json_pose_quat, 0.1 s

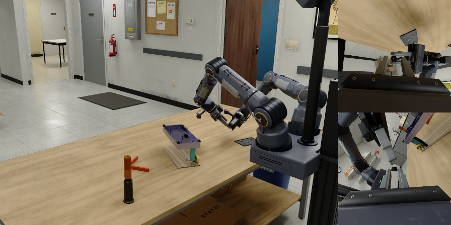R 469 -84 164, -34 94 0, 47 17 -87, 17. L 488 -53 186, -34 -63 -70, 71 -66 25, 35. Base. Camera -645 1482 793, 70 -66 -28, -69 -73 1
{"right": {"position": [0.469, -0.084, 0.164], "rotation": [0.705, -0.641, -0.297, -0.060], "gripper": 0.017}, "left": {"position": [0.488, -0.053, 0.186], "rotation": [0.253, 0.863, 0.324, -0.293], "gripper": 0.035}, "base": [0.000, 0.000, 0.000]}

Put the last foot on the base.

{"right": {"gripper": 0.015}, "left": {"position": [0.485, -0.056, 0.180], "rotation": [0.253, 0.863, 0.324, -0.294], "gripper": 0.032}}
